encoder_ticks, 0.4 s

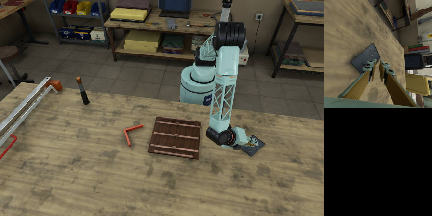R joints 42 47 113 58 64 -48, 653 -215 64, 29 77 -57, 53 36 76, 14. Torso joints 10. Base. Camera 912 -1122 1120, -56 45 -70, 63 78 0
2527,2588,3333,2707,2779,1506,14,10,0,0,2048

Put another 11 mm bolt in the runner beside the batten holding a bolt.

2538,2596,3360,2767,2784,1639,14,10,0,0,2048
